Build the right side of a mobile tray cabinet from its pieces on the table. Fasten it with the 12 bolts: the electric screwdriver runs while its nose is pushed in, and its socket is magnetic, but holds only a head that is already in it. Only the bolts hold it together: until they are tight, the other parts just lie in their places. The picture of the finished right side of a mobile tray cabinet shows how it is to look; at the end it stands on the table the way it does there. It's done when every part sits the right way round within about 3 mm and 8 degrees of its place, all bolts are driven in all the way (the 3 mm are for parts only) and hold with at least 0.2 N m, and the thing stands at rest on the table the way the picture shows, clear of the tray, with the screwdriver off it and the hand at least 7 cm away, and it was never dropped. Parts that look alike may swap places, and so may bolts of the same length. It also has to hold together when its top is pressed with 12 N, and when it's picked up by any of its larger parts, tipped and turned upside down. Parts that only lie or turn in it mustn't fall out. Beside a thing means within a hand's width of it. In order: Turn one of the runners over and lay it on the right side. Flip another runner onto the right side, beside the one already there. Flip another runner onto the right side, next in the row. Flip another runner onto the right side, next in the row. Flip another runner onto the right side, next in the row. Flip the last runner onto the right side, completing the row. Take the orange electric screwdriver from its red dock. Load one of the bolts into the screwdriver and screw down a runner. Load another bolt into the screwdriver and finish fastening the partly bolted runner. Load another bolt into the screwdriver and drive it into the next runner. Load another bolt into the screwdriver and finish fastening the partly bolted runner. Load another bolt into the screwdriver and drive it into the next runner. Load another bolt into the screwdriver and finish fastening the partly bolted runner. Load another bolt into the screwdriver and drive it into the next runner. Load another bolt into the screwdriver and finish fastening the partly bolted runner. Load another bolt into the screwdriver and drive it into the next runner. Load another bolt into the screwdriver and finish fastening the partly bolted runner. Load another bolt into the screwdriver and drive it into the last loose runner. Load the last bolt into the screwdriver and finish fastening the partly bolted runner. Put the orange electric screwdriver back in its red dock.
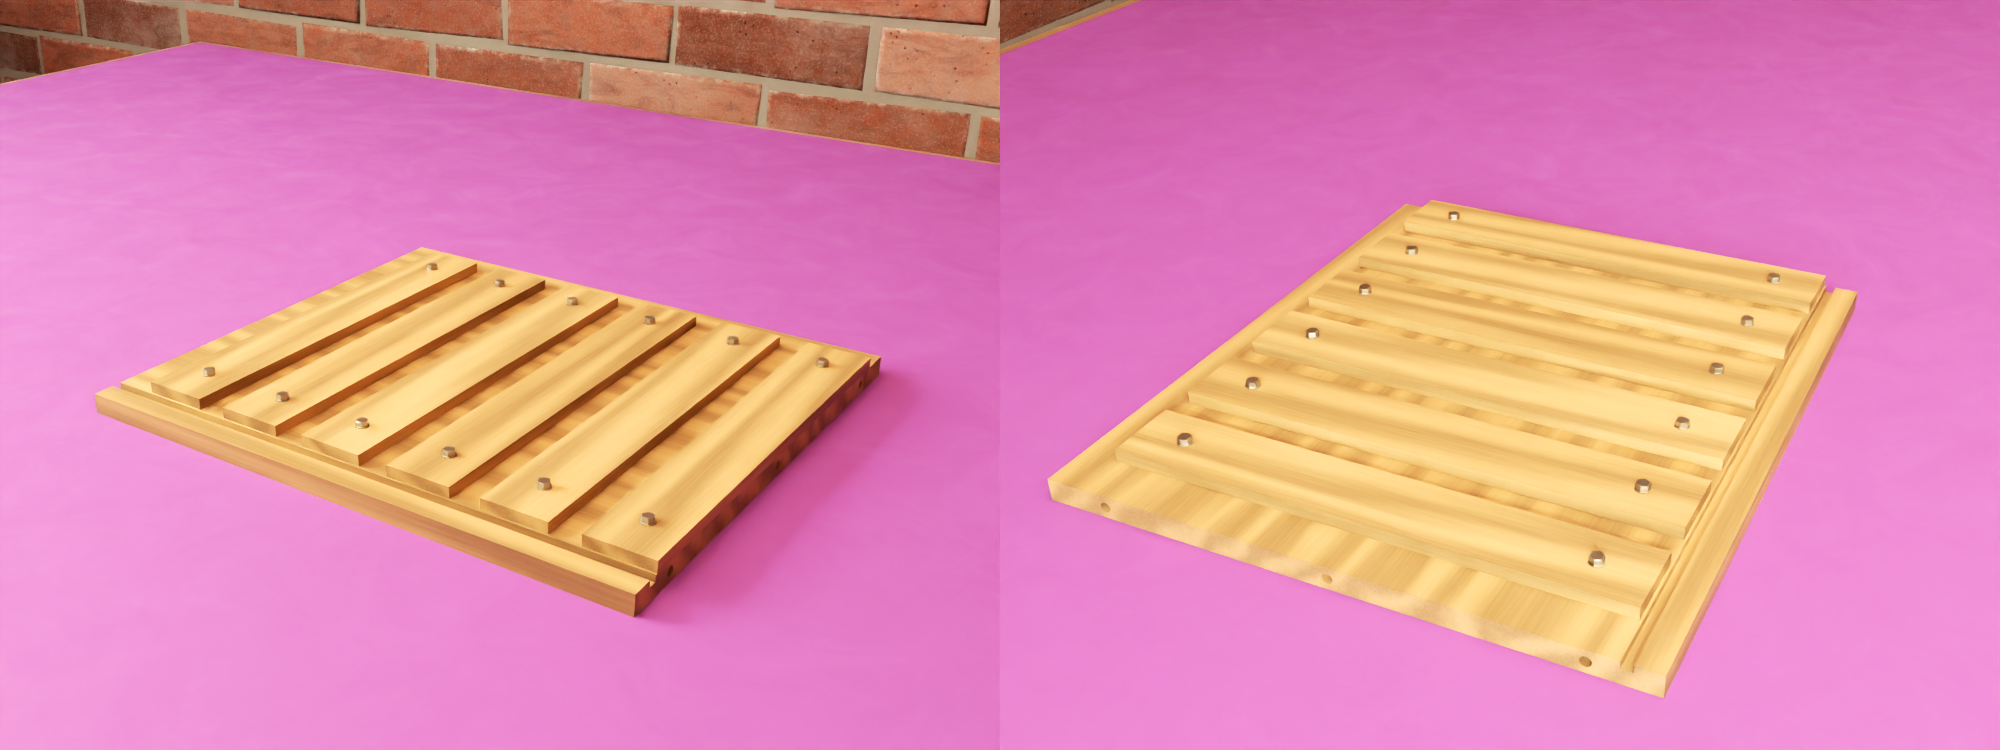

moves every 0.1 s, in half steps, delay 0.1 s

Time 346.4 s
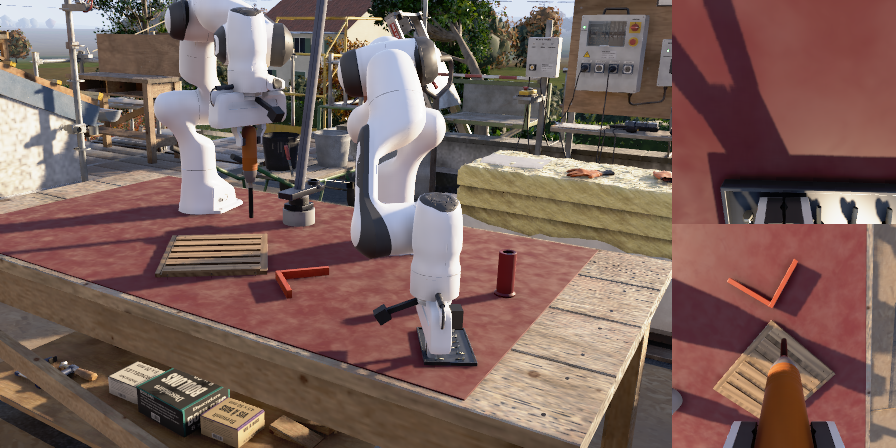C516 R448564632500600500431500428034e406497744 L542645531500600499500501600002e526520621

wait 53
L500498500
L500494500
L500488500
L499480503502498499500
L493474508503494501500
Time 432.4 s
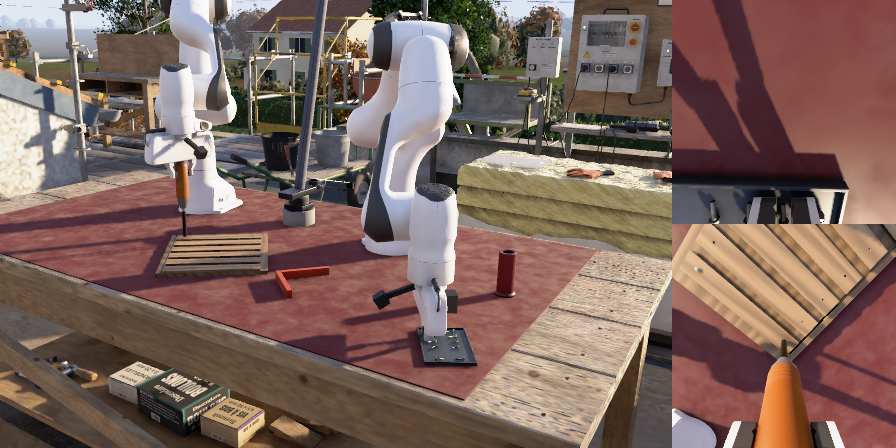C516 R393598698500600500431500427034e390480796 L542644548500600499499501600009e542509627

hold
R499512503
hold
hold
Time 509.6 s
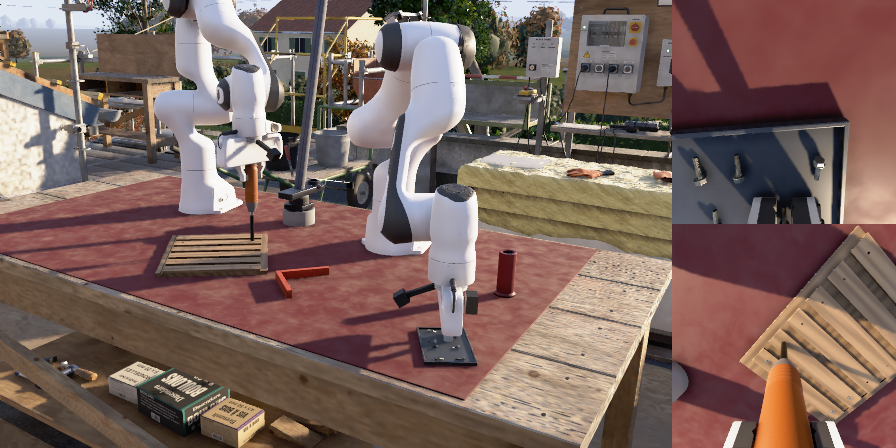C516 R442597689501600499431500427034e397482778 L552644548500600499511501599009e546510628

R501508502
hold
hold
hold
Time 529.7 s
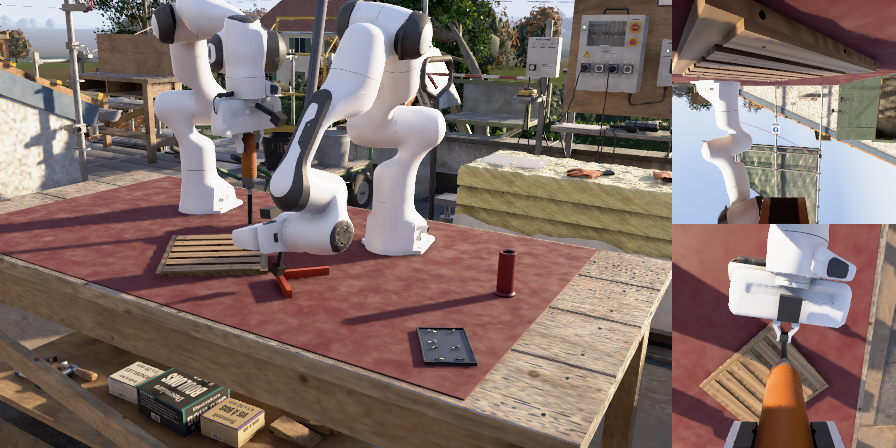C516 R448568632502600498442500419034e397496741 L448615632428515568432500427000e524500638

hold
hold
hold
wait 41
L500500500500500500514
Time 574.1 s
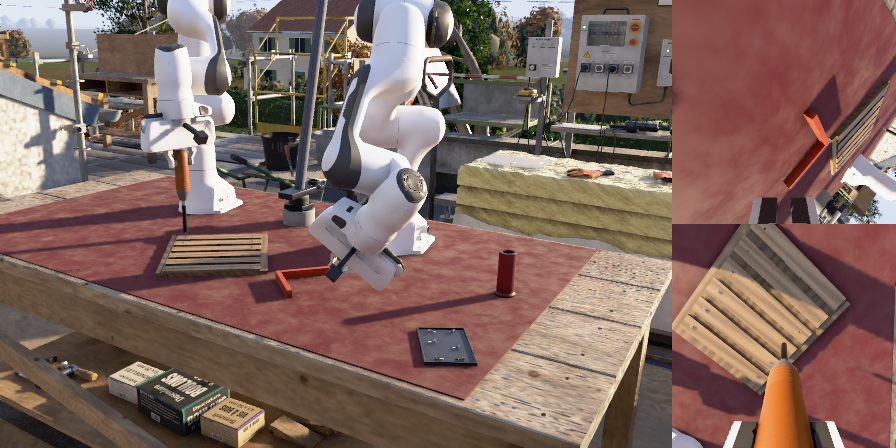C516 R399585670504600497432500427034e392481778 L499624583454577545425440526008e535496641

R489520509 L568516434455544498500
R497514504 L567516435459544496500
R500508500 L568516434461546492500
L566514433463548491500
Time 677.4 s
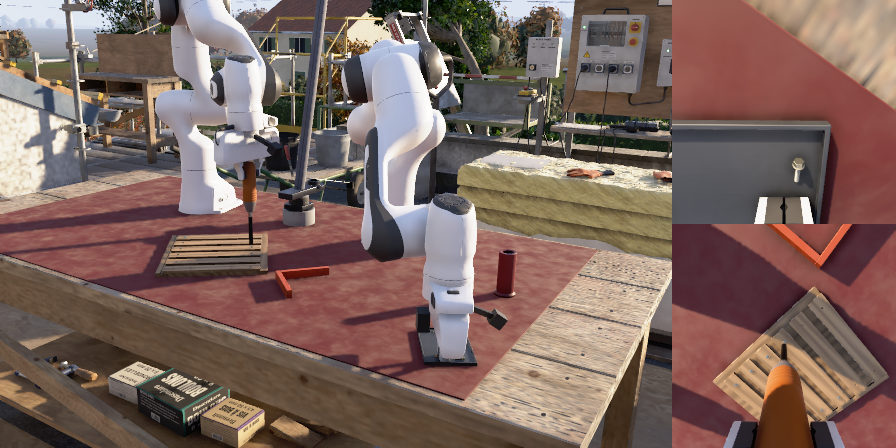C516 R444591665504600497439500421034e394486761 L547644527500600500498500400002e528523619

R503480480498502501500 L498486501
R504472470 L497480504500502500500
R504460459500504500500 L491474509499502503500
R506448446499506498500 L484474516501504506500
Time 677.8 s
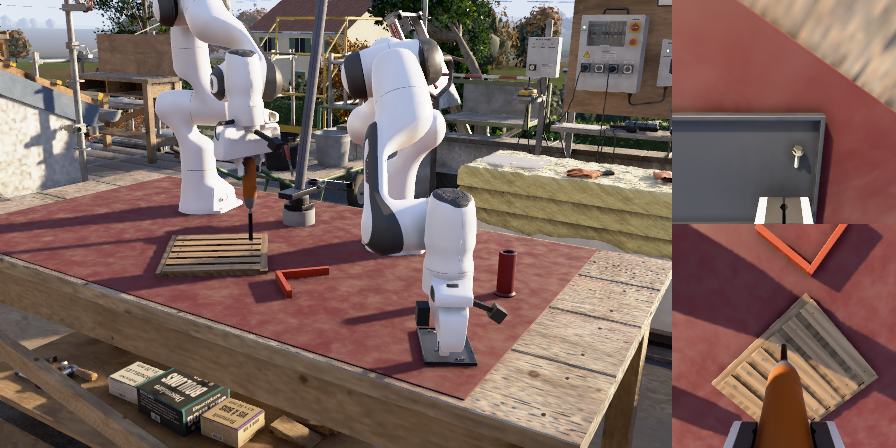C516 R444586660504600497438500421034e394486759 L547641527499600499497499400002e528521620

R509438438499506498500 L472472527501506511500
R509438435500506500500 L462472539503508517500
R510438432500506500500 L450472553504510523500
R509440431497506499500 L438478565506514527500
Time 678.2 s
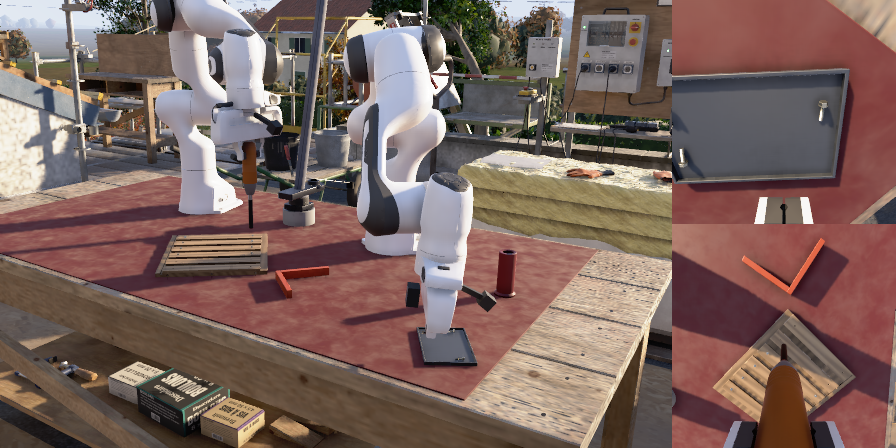C516 R446574646504600497435500424034e394489753 L540635534490599500492499400002e529513625

R510448440497506499500 L428482572505516529500
R507460450 L426484576506516531500
R504474466500504500500 L428484577507516533500
R502484476 L429484574509516532500
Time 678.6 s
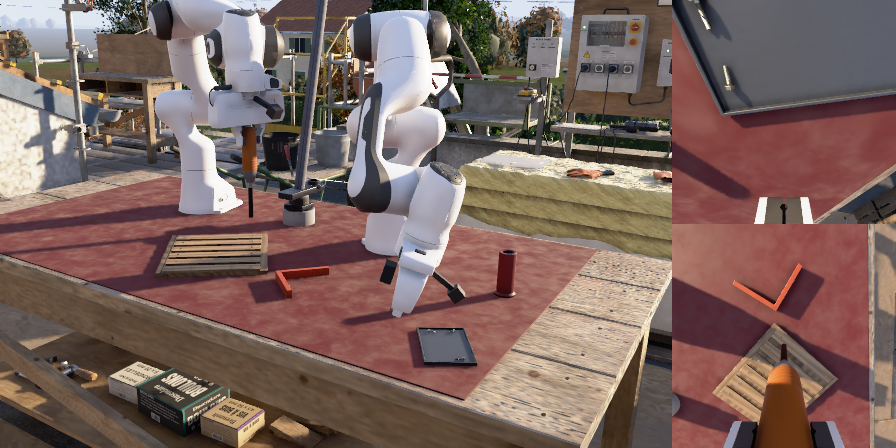C516 R448564634504600496432500427034e394494745 L525631549470595505481500402002e532504632

R504494486 L429484574510514531500
R501500493 L425484579510516531500
L423484580510516531500
L423482580513516532500
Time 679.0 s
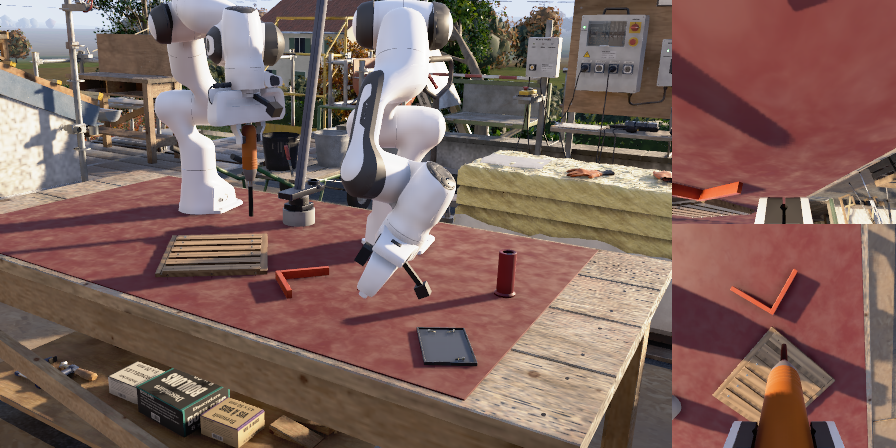C516 R448563632504600496431500427034e395496742 L510628566451586515470500405002e534498639

L424482582513518532500
L427482582513518532500
L426482581515516531500
L426482581517516530500e502498503
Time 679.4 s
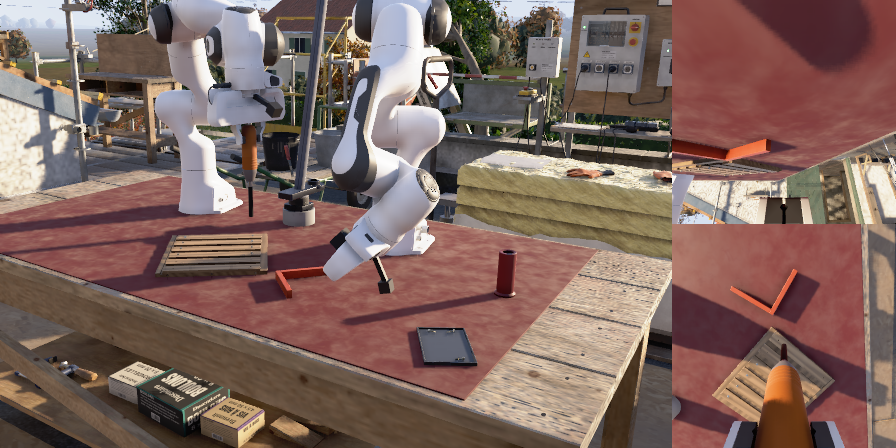C516 R448563632504600496431500427034e395496742 L494624583436571529458500409002e534495643

L427482578516516528500
L429482574516516528500
L428482575517516527500
L428482575518516529500
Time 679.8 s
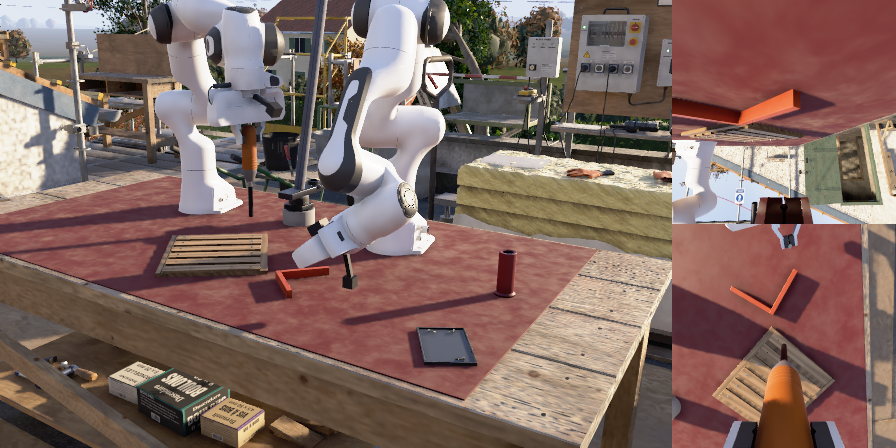C516 R448563632504600496431500427034e395496742 L479621599428554544448500415002e533494644

L425482579520516528500
L426482581520516528500
L429484579518516524500
L434486571517514522500
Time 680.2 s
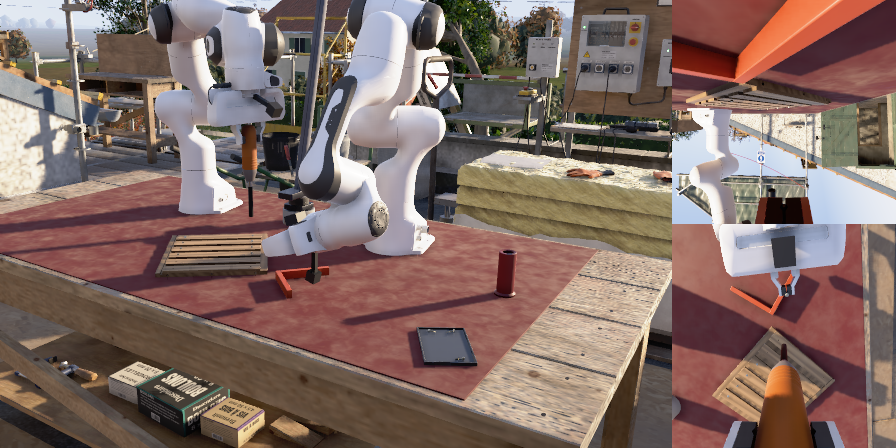C516 R448563632504600496431500427034e395496742 L463617616426533558438500421002e530496642

L441490563515512519500
L453492551512508514500
L464496538509506509500
L471498530506504506500
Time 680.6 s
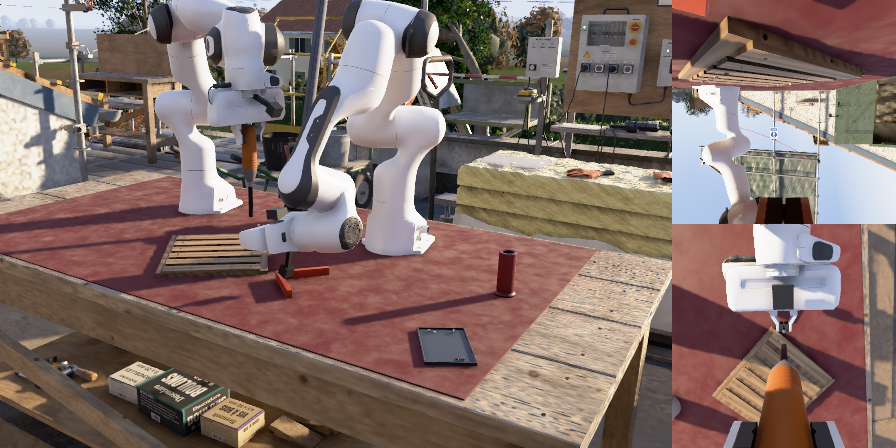C516 R448563632504600496431500427034e395496742 L451615629428518567432500427002e527500638

L480500518
L490502510
L496502505
hold
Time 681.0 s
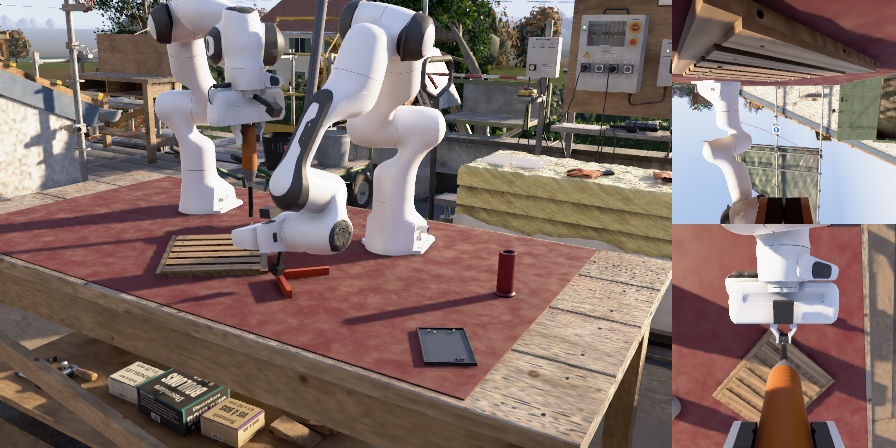C516 R448563632504600496431500427034e395496742 L448615632428515568431500427002e525501637

hold
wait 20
R500502500
R499506503
R497510504
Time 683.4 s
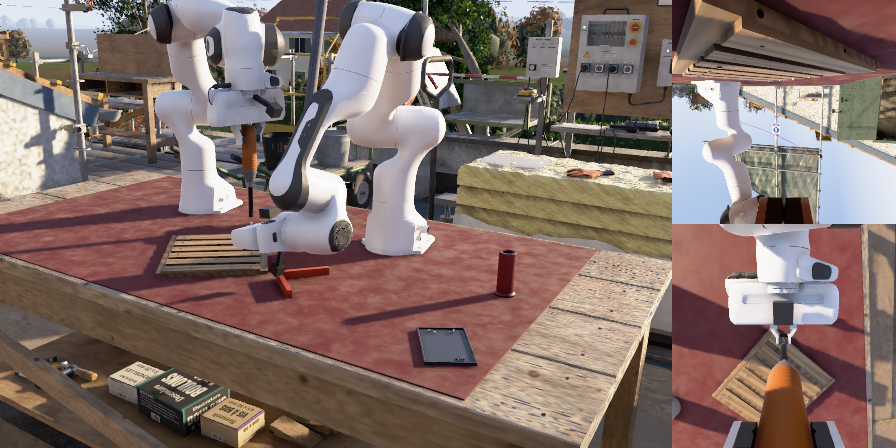C516 R448564632504600496431500427034e395496742 L448615632428515568431500427002e525501637

R498512501
R498512501
R500510500
R500508500
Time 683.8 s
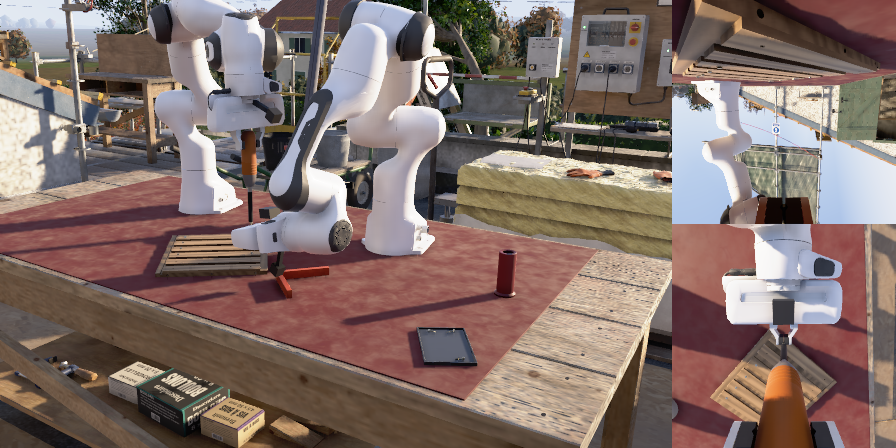C516 R448567632504600496431500427034e394496742 L448615632428515568431500427002e525501637

R500508500 L500498500
R500512500
R500514500
R500516500
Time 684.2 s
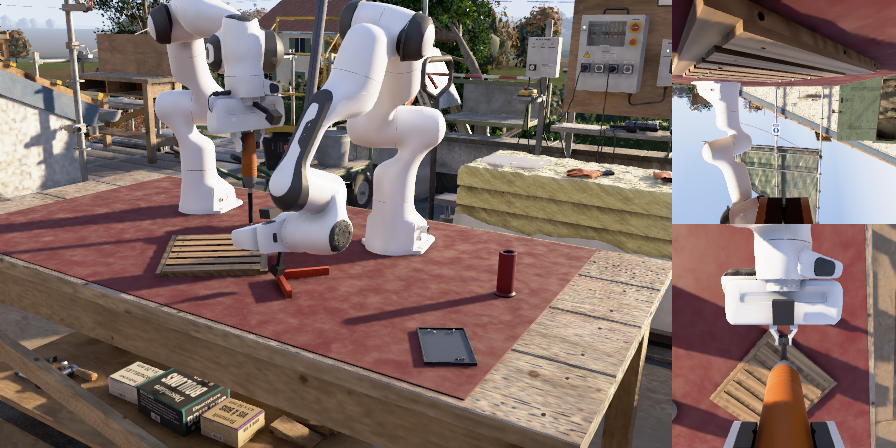C516 R448568632504600496431500427034e394496741 L448615632428515568431500427002e525501637

R498514501
hold
R499510503498498501500
R500504500498486501500
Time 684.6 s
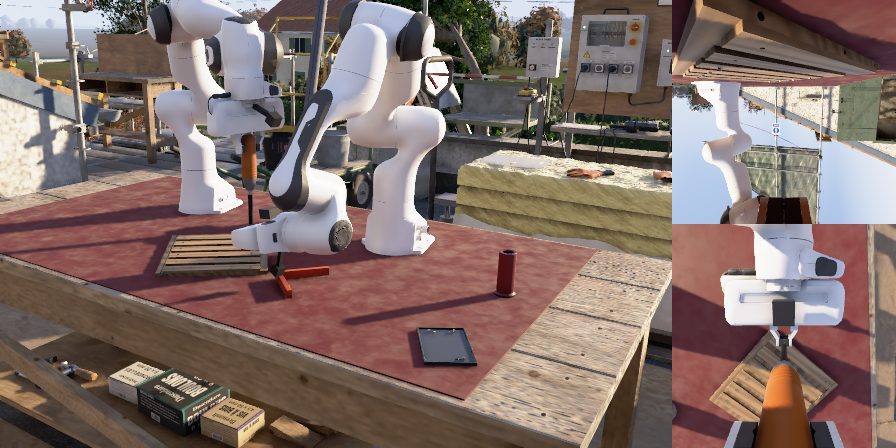C516 R448569632505600496431500427034e394496741 L448615632428515568431500427001e525501637

R500498500500474500500
R498500501500480500500
R500502500500492500500
hold
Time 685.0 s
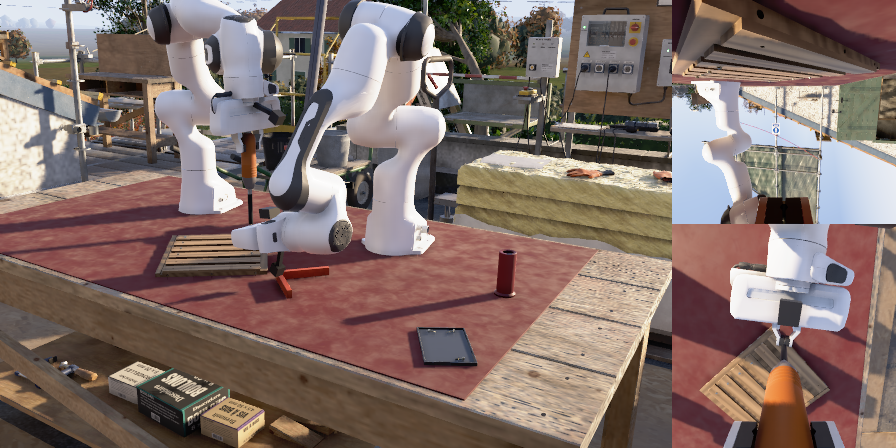C516 R448568632505600496442500419034e394496741 L448615632428515568431500427002e525501637

R500504500
hold
hold
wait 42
L500500500500500500514
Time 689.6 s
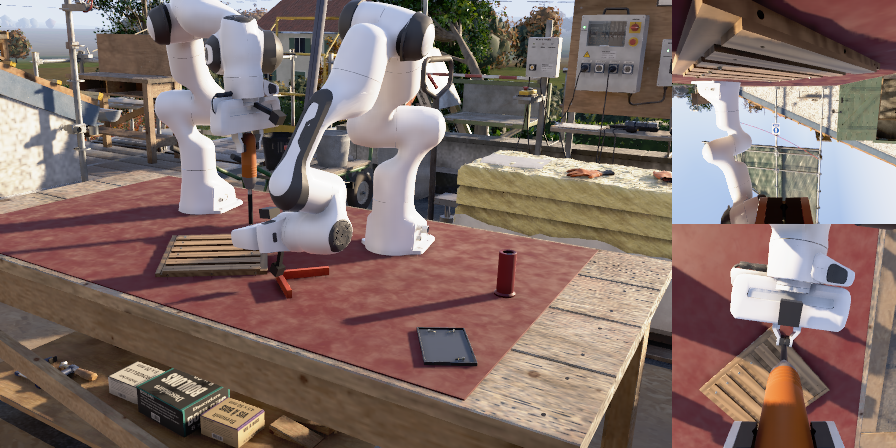C516 R448568632505600497442500419034e394496741 L448615632428515568431500427002e525501637

L500500500500500500507
hold
hold
hold
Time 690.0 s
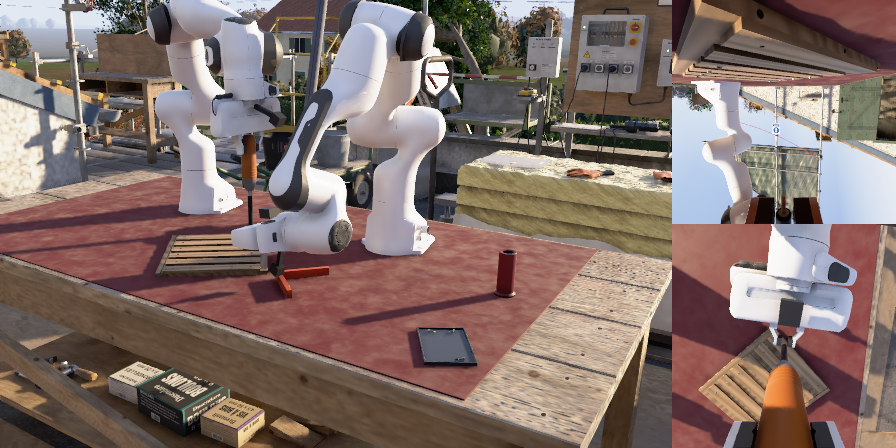C516 R448569632505600497442500419034e394496741 L448615632428515568431500427010e525501637

L500500500
R500492500 L502500499
R500482500 L504500495
R500474500 L509500491
R500478500 L515498485
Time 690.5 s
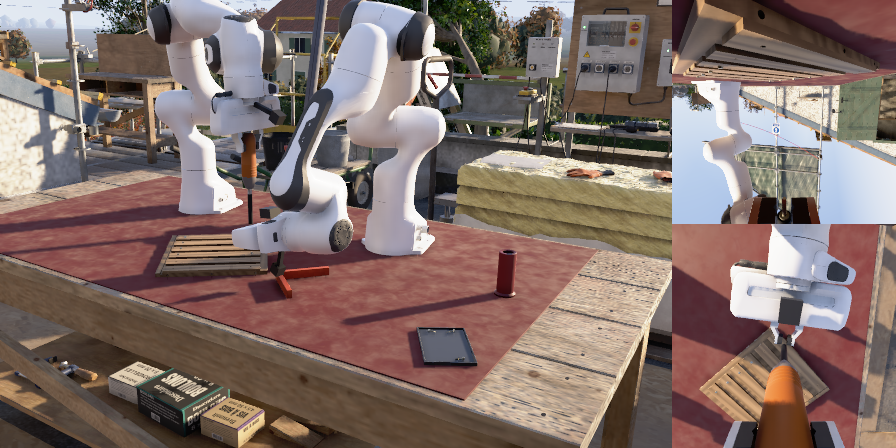C516 R448567632505600497442500419034e394496741 L448615632428515568431500427008e525501637

R500492504 L523496480499498498500
R499504510500502500500 L533498470495496496500
R498510517500504500500 L543500462493496492508
R496520525500506500500 L549504456492494491500
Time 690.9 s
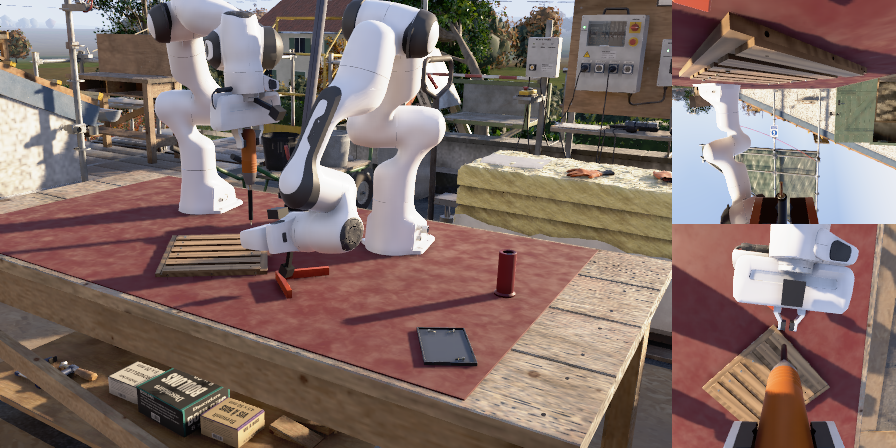C516 R448566634505600496441500419034e394495743 L454614627427518566433500426008e527500638

R496530534500506500500 L554508454488492486500
R497542543500508500500 L561510450485488481500
R495550549500510500500 L565512445483486478500
R495556549500510500500 L567516444482484476500
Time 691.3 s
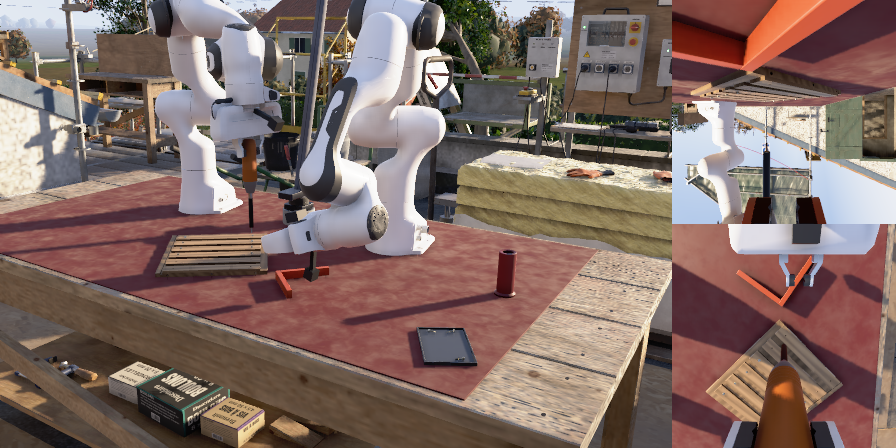C516 R447574641505600496437500423034e393492747 L466616616426532558438500421016e530496641

R494558542500510500500 L567516444481484474500
R497550531 L567516444482484471500
R498540522500504500500 L569516443482484471500
R500528512 L570516445484484472500
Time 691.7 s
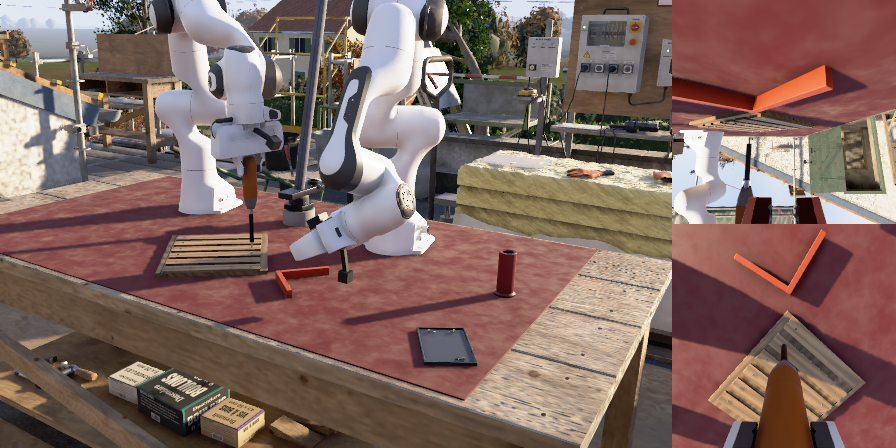C516 R446585649505600495432500427034e394490751 L481619604428553544448500414016e533493647

R499520507 L569516447484484472500
R499512503 L566514449486484471500
R501508502 L566514449486486471500
L568516446488486470500
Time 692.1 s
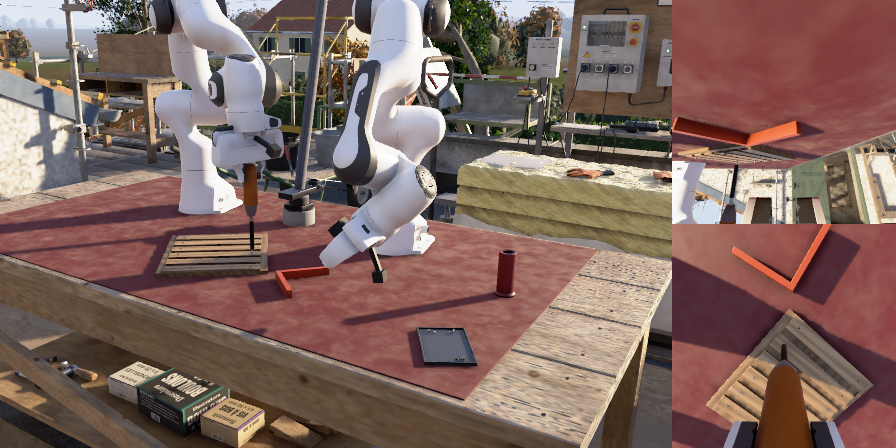C516 R446590651505600495431499427034e394490750 L496622593436571530459501409016e534491650

L570516445487484468500
L570516445487484468500
L570516445489484467500e508506489
L572518444491484468500
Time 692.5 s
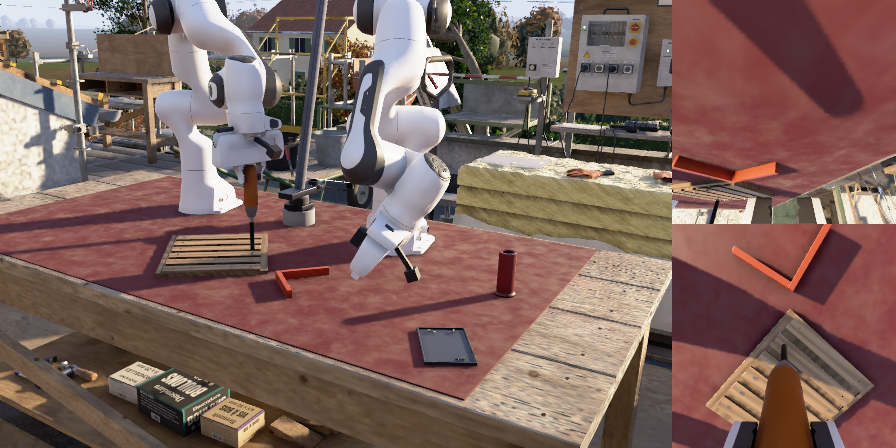C516 R446590651505600495432500427034e394491750 L511625581450585516470500405016e535491649

L569518443491484468500
L571516442491484468500
L572514444491484468500
L572514444493484467500
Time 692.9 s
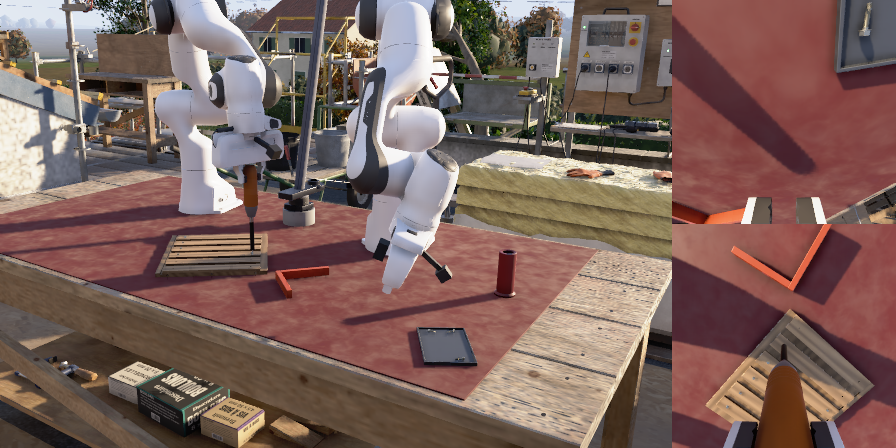C516 R446590651505600495432500427034e394491750 L526629569469595507482501402016e536494645

L566516447495484466500
L560520452495486471500
L551522460495488475500
L541524468498490480500
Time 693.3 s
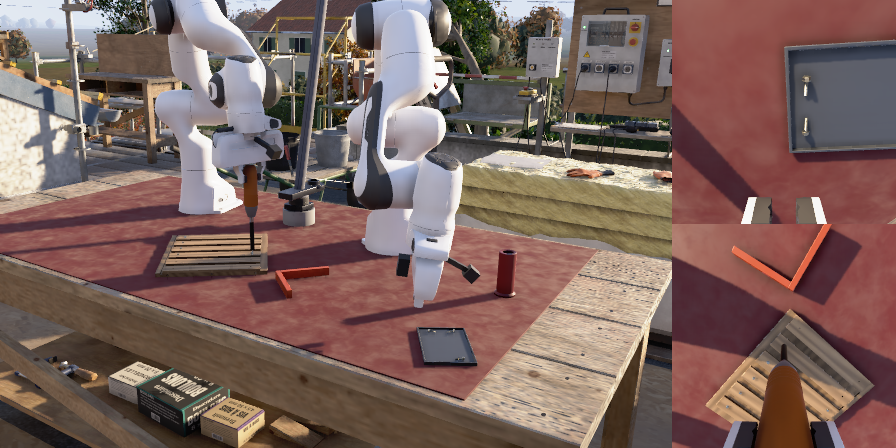C516 R446590651505600495432500427034e394491750 L540632558490599501493501400016e533498639

L527522475498494485500
L519524485499496489500
L509520492
L503516498498500497500
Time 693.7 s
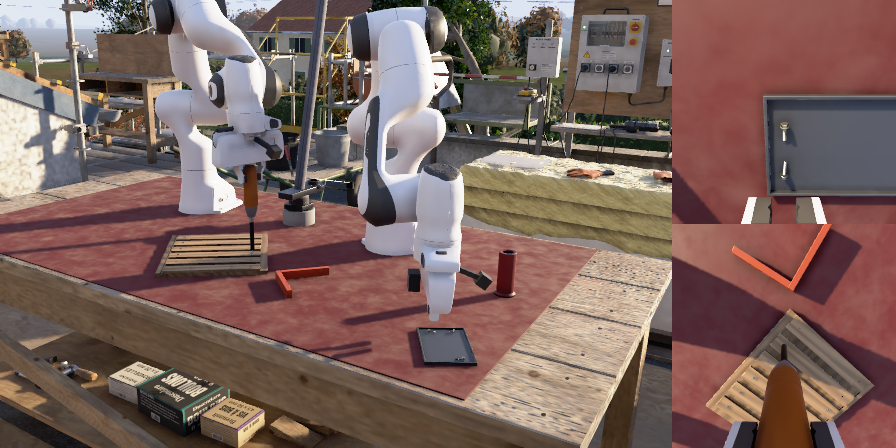C516 R446590651505600495431500427034e394491750 L546637554499600500498500400016e531503634

L500510500
L498506501
hold
hold
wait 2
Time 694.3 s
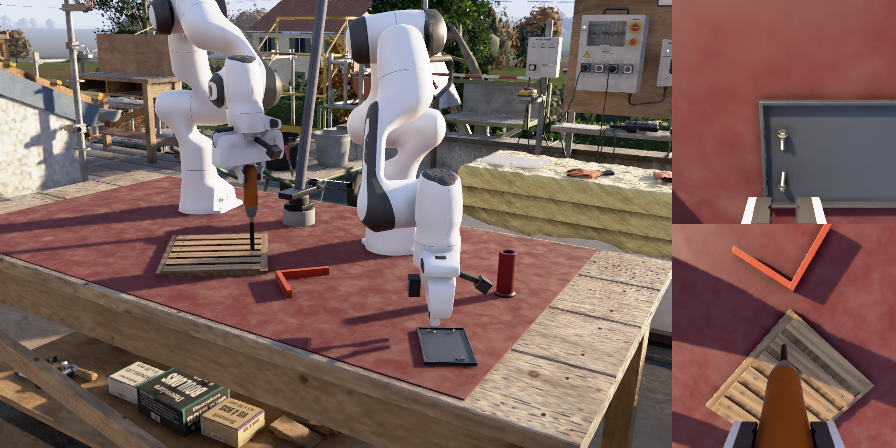C516 R446590651505600495432500427034e394491750 L546638554500600500497500400016e530504632

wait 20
R498498501 L500504500
R498500501 L500510500
R497502504 L500518500
R497506506 L500522500
R497508506 L499520498
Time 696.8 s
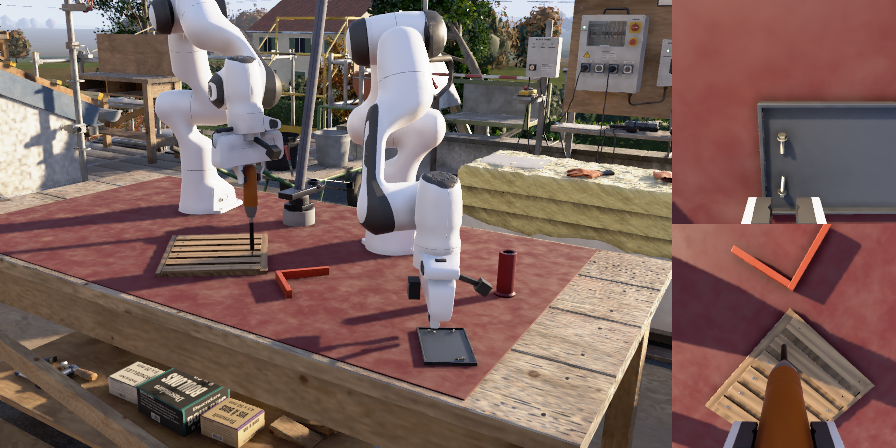C516 R446590651505600495432500427034e394490750 L546640554500600500497500400016e530505631

R496508505 L500510496
R497508504 L501504493
R497508504 L502502492
R499508503 L503502494
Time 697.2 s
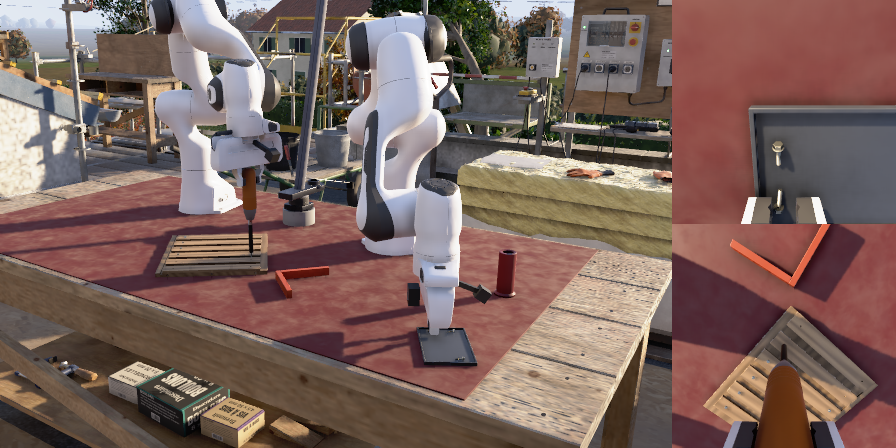C516 R445592652505600495431499427034e393490750 L546643553500600500497500400016e530507629

R500506500 L505500497
L507500501
R500500500 L507502501
R500500500 L504504500
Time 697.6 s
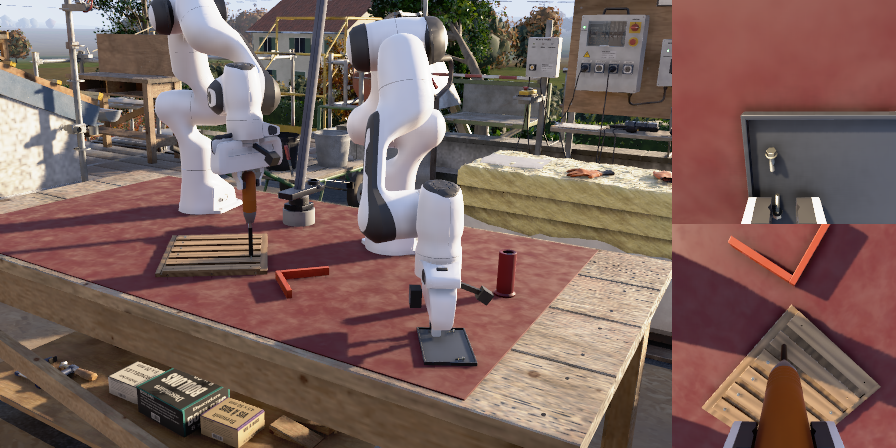C516 R445594652505600495431500427034e393491750 L547643552500600500497500400016e530508629

L503506501
hold
hold
hold
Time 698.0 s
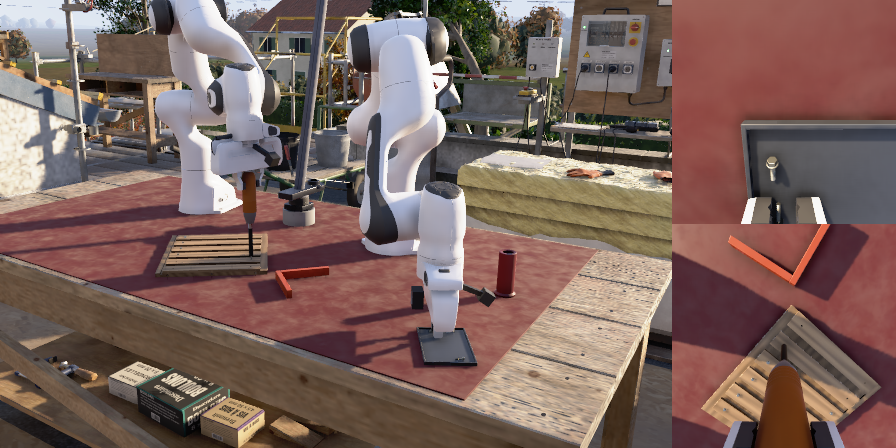C516 R445595652505600495432499427034e393491749 L548644552500600500497500400016e531509628

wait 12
R500500500
R500504500
R500510500
R500510500
R500510500
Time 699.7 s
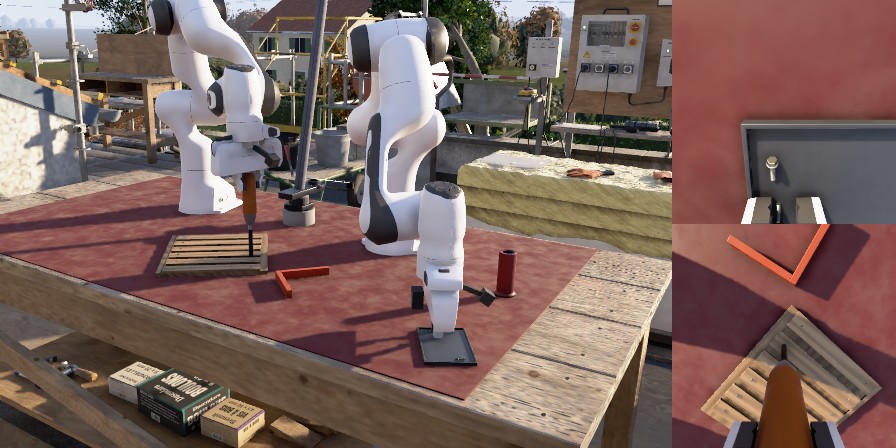C516 R445595652505600495431500427034e393491749 L548644552500600500497500400016e531509628

R500512500
hold
hold
R500510500
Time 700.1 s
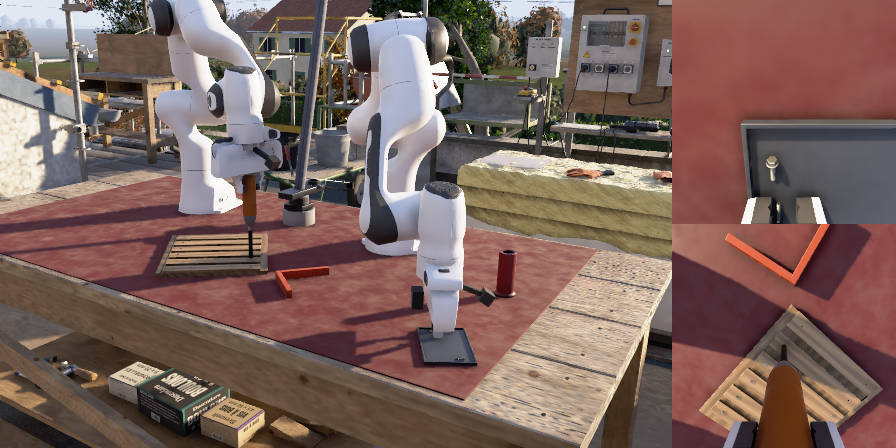C516 R445596652504600495432499427034e393492748 L548644552500600500497500400016e531509628

hold
hold
R498510501
hold
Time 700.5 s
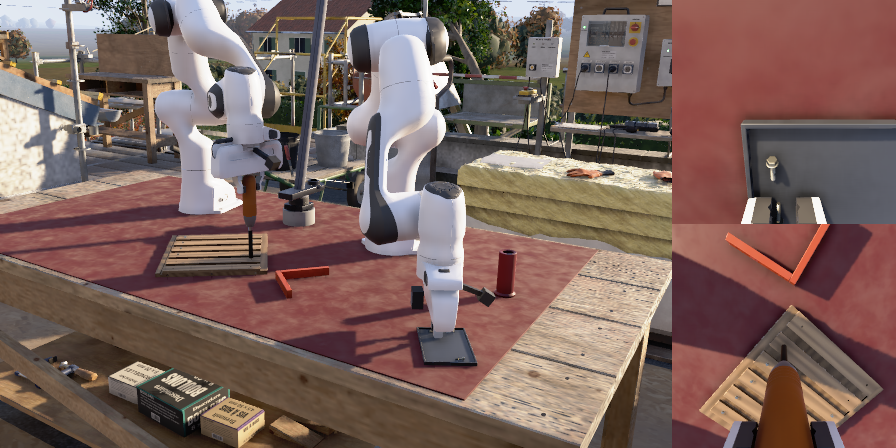C516 R445597652504600495432500427034e393492748 L548644552500600500497500400016e531509628

hold
R501510502
hold
hold
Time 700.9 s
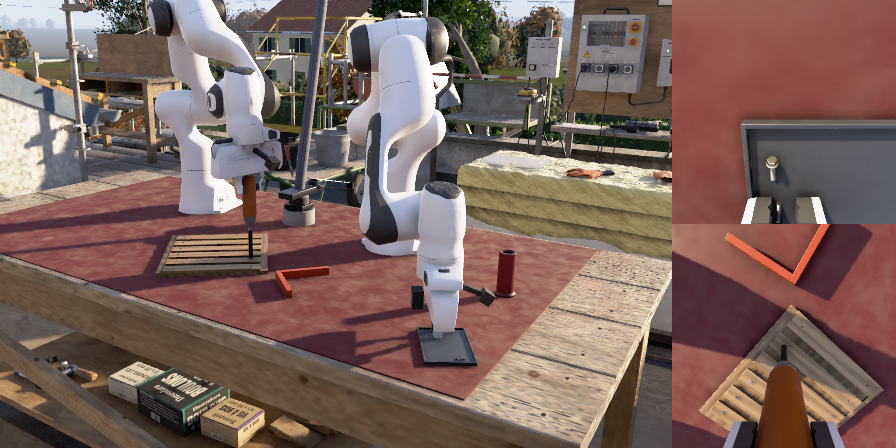C516 R445597652504600495431500427034e393492748 L548644552500600500497500400016e531509628

R498510501
hold
hold
R500510500
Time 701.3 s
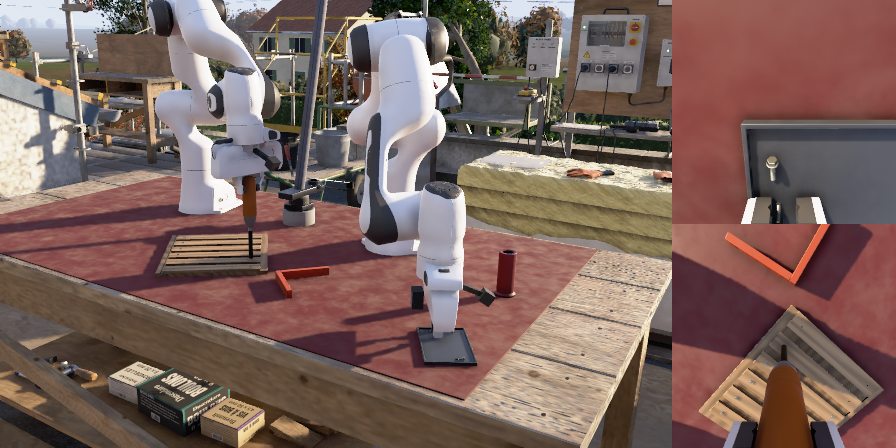C516 R445597652504600495432499427034e393492748 L548644552500600500497500400016e531509628

R500512500
hold
hold
hold
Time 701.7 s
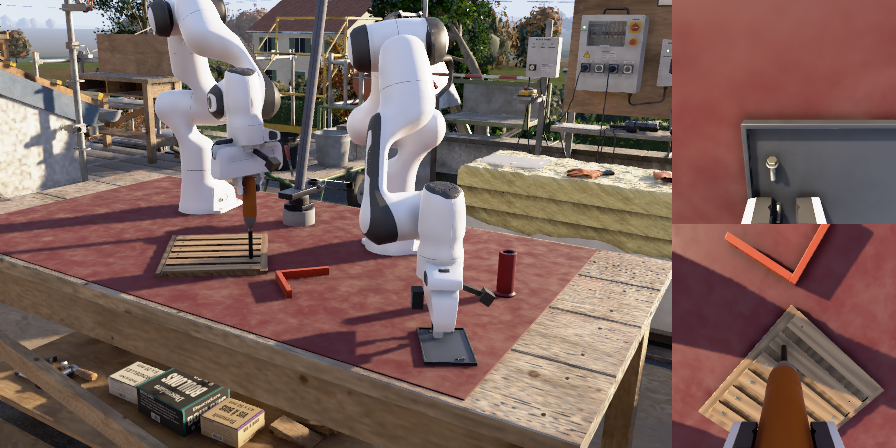C516 R445597652504600495432500427034e393492748 L548644552500600500497500400016e531509628

hold
hold
hold
hold
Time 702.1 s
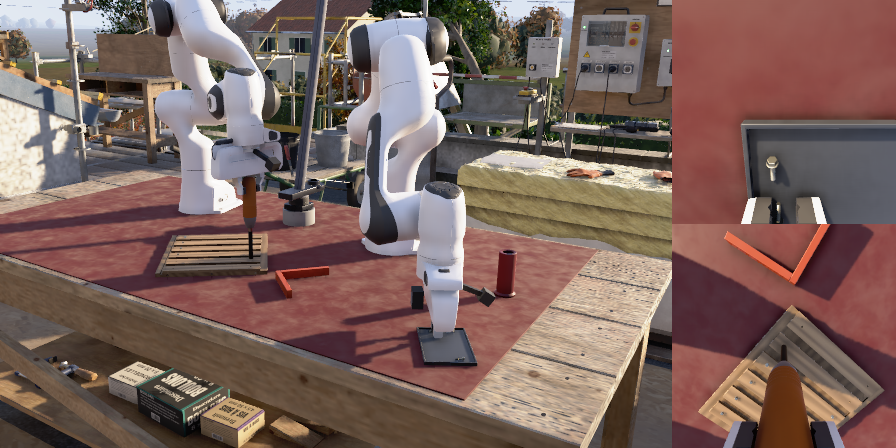C516 R445597652504600495432499427034e393492748 L548644552500600500497500400016e531509628

R498510501
hold
hold
R501510502
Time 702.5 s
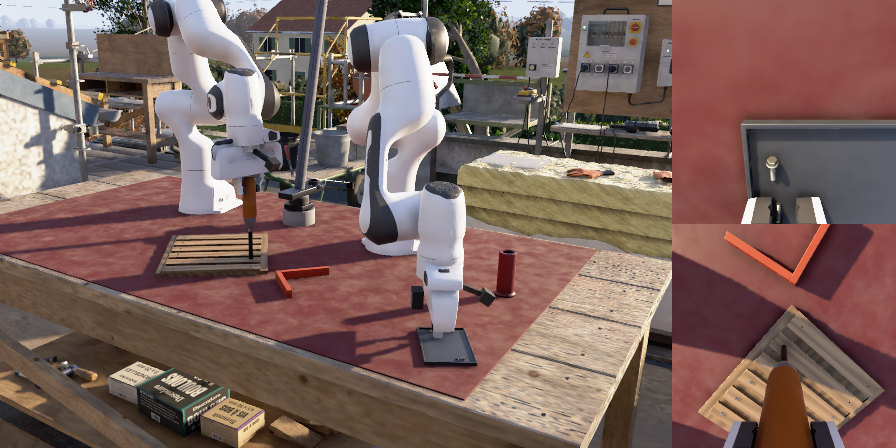C516 R445598652504600495432500427034e393492748 L548644552500600500497500400016e531509628

hold
hold
R498510501
hold
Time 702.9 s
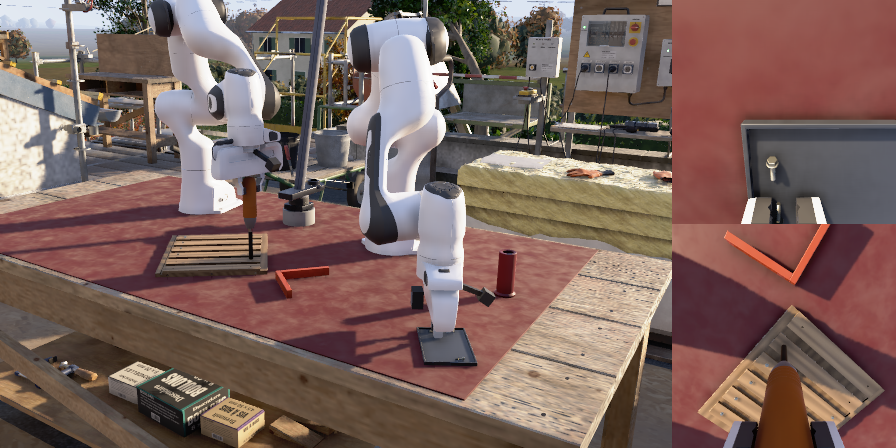C516 R445598652504600495432499427034e393492748 L548644552500600500497500400016e531509628

hold
R500510500
hold
R498510501
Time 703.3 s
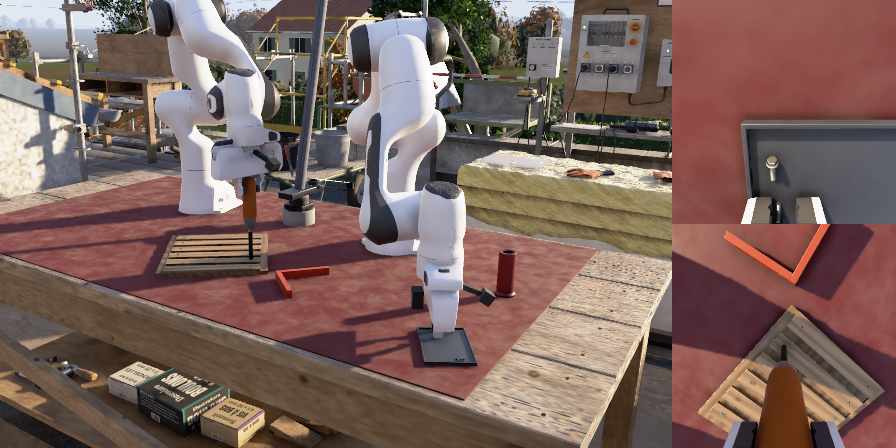C516 R445598652504600495432499427034e393492747 L548644552500600500497500400016e531509628

R499510503499502498500
hold
hold
hold
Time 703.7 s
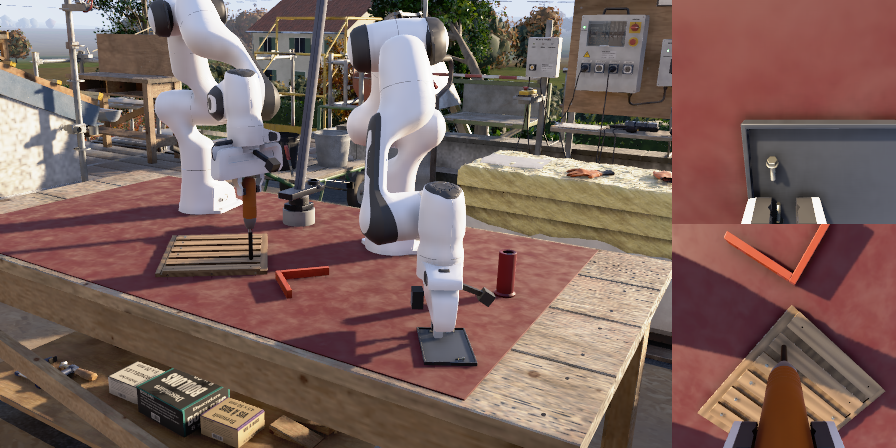C516 R445598652504600495431499427034e393492747 L548644552500600500497500400016e531509628

hold
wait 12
R500508500501498497500
R500500500501492497500 L500502500
R499486503499488498500 L500502500500500500484
